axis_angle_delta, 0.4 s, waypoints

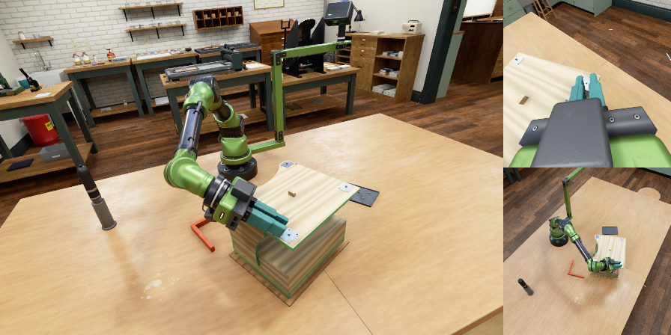R 600 -81 987, 53 70 -47, 80 -61 -1, 12. Camera 957 -238 1350, -83 26 -50, 35 93 -9

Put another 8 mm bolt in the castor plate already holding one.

position: -2.8 3.7 4.5; rotation: -0.73 0.46 0.50 8.2
